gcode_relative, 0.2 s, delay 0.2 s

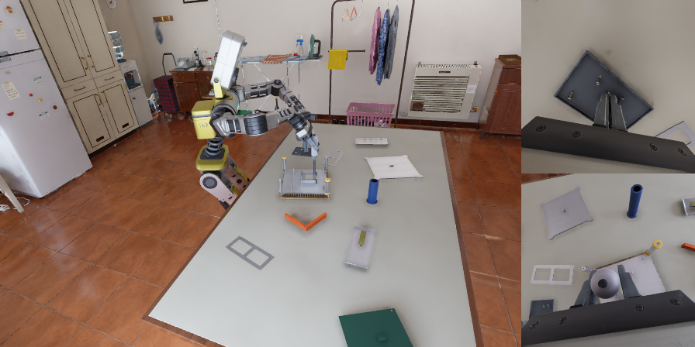R 496 -241 207, 56 -15 -82, -26 -97 0, 35. L 483 97 15, -1 0 -100, 99 12 -1, 2. Base. Camera 296 -1560 873, -6 85 -52, 100 1 -9

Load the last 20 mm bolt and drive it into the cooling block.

T1 G91 G1 X1.0 Y0.3 Z-0.8 A0.0 B0.0 C0.0 S14.5
T2 G91 G1 X0.0 Y0.0 Z0.0 A0.0 B0.0 C0.0 S3.8
